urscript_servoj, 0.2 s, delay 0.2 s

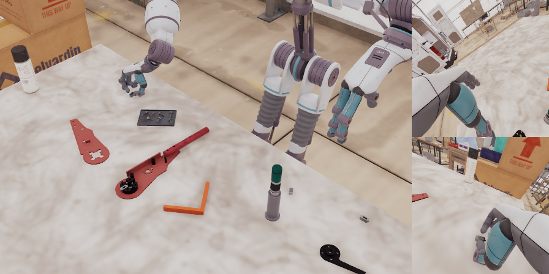R joints 1 71 -34 121 8 -82 141, 412 -504 768, 25 2 -97, 16 -99 2, 11, tips 24 36 133, 26 81 135, 9 54 93. L joints 34 79 11 111 78 -89 19, 556 551 1314, 0 0 -100, -100 0 0, 119, tips 21 13 152, 30 -130 154, 6 -130 154. Torso joints 545. Base. Camera 1337 900 1970, -52 -54 -66, -70 71 -3
servoj([0.0245, 1.2314, -0.5896, 2.1118, 0.1335, -1.4380, 2.4679]) # right
rq_move(231) # right
set_thumb([0.024, 0.036, 0.133]) # right
set_index([0.026, 0.081, 0.135]) # right
set_middle([0.009, 0.054, 0.093]) # right
servoj([0.5877, 1.3732, 0.1888, 1.9457, 1.3606, -1.5580, 0.3284]) # left
rq_move(0) # left
set_thumb([0.021, 0.013, 0.152]) # left
set_index([0.030, -0.130, 0.154]) # left
set_middle([0.006, -0.130, 0.154]) # left
set_torso([0.545])
set_base([0.000, 0.000, 0.0000])

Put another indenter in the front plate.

servoj([0.0214, 1.2283, -0.5908, 2.1085, 0.1228, -1.4326, 2.4731]) # right
rq_move(241) # right
set_thumb([0.024, 0.040, 0.133]) # right
set_index([0.027, 0.077, 0.135]) # right
set_base([0.000, 0.000, -0.0001])
